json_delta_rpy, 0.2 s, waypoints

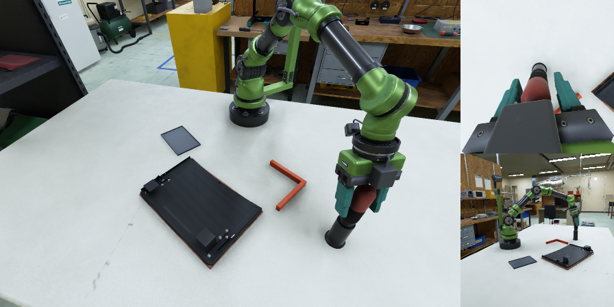R 573 -103 151, 25 -9 -97, -34 -94 0, 58. Camera 678 -441 542, -65 33 -69, 47 88 -2

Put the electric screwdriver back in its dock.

{"arm": {"position": {"x": 0.0, "y": 0.0, "z": 6.0}, "rotation": {"roll": 0.0, "pitch": 0.1, "yaw": 0.0}}}
